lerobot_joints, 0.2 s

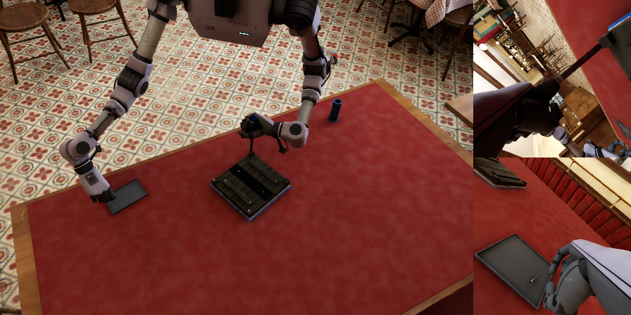R joints 30 17 52 51 -73 -79, 554 -334 41, 1 -1 -100, 49 87 0, 5, tips 15 32 108, 22 61 109, 5 44 74, -11 40 66, -27 38 59. L joints -31 14 99 -83 87 -26, 222 76 186, 58 -82 -4, 81 57 12, 0, tips 34 -64 103, 21 -39 66, 5 -38 66, -11 -33 62, -26 -31 59. Torso joints 546. Base. Camera 1147 357 1205, -61 -19 -77, -29 96 0
{"right_j1.pos": 29.7, "right_j2.pos": 16.6, "right_j3.pos": 52.5, "right_j4.pos": 50.8, "right_j5.pos": -73.0, "right_j6.pos": -78.6, "right_grip.pos": 5, "right_thumb_x.pos": 15.3, "right_thumb_y.pos": 32.2, "right_thumb_z.pos": 108.2, "right_index_x.pos": 22.1, "right_index_y.pos": 60.5, "right_index_z.pos": 109.5, "right_middle_x.pos": 5.0, "right_middle_y.pos": 43.8, "right_middle_z.pos": 74.1, "right_ring_x.pos": -11.3, "right_ring_y.pos": 40.2, "right_ring_z.pos": 65.8, "right_little_x.pos": -27.1, "right_little_y.pos": 37.7, "right_little_z.pos": 59.3, "left_j1.pos": -30.8, "left_j2.pos": 13.6, "left_j3.pos": 99.1, "left_j4.pos": -82.9, "left_j5.pos": 87.3, "left_j6.pos": -25.9, "left_grip.pos": 0, "left_thumb_x.pos": 34.5, "left_thumb_y.pos": -64.3, "left_thumb_z.pos": 103.0, "left_index_x.pos": 21.4, "left_index_y.pos": -39.2, "left_index_z.pos": 65.8, "left_middle_x.pos": 5.0, "left_middle_y.pos": -38.4, "left_middle_z.pos": 66.5, "left_ring_x.pos": -10.8, "left_ring_y.pos": -33.1, "left_ring_z.pos": 62.1, "left_little_x.pos": -25.7, "left_little_y.pos": -31.1, "left_little_z.pos": 58.8, "t1.pos": 545.9, "forward.pos": 0.0, "left.pos": 0.0, "turn_left.pos": 0.0}

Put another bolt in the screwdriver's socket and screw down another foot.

{"right_j1.pos": 29.6, "right_j2.pos": 16.6, "right_j3.pos": 52.7, "right_j4.pos": 50.8, "right_j5.pos": -73.1, "right_j6.pos": -78.5, "right_grip.pos": 5, "right_thumb_x.pos": 15.3, "right_thumb_y.pos": 32.2, "right_thumb_z.pos": 108.2, "right_index_x.pos": 22.4, "right_index_y.pos": 60.5, "right_index_z.pos": 109.4, "right_middle_x.pos": 5.0, "right_middle_y.pos": 43.8, "right_middle_z.pos": 73.5, "right_ring_x.pos": -11.5, "right_ring_y.pos": 40.1, "right_ring_z.pos": 65.0, "right_little_x.pos": -27.1, "right_little_y.pos": 37.7, "right_little_z.pos": 59.4, "left_j1.pos": -30.7, "left_j2.pos": 13.7, "left_j3.pos": 98.4, "left_j4.pos": -82.6, "left_j5.pos": 87.5, "left_j6.pos": -26.8, "left_grip.pos": 0, "left_thumb_x.pos": 34.7, "left_thumb_y.pos": -65.3, "left_thumb_z.pos": 101.9, "left_index_x.pos": 19.4, "left_index_y.pos": -45.2, "left_index_z.pos": 58.8, "left_middle_x.pos": 8.0, "left_middle_y.pos": -46.4, "left_middle_z.pos": 55.5, "left_ring_x.pos": -8.8, "left_ring_y.pos": -41.3, "left_ring_z.pos": 54.9, "left_little_x.pos": -24.7, "left_little_y.pos": -41.2, "left_little_z.pos": 47.9, "t1.pos": 545.6, "forward.pos": 0.0, "left.pos": 0.0, "turn_left.pos": 0.0}
